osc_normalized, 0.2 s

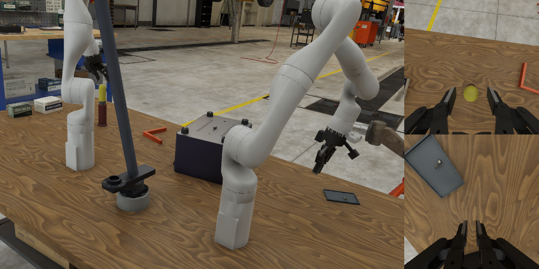R 480 -422 116, -11 21 -97, -99 6 13, 15. L 406 618 239, 49 8 -87, 16 -99 0, 57. Camera -730 -706 627, 79 51 -35, 57 -82 10

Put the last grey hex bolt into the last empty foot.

[0.033, -0.097, -0.033, -0.055, -0.003, -0.220, 0.64, 0.000, 0.000, 0.000, 0.000, 0.000, 0.000, -0.32]
